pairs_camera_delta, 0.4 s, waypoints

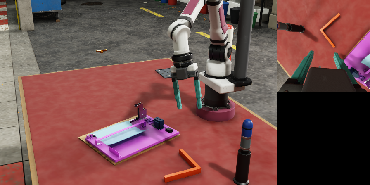R 169 42 1172, 17 96 23, -90 6 43, 58. Camera 1456, -2 -92 -38

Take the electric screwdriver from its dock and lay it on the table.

position x=+41 y=+1 z=-55 rotation rx=-8.2 ry=-25.0 rz=-10.8 grip=+6
